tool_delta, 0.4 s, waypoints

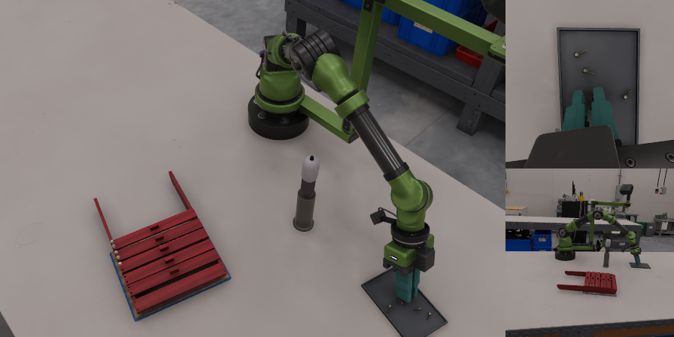R 304 889 498, 9 93 -36, -77 -17 -61, 11. Camera 910, 0 73 68, 100 0 0

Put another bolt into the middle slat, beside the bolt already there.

R499500501499499500489
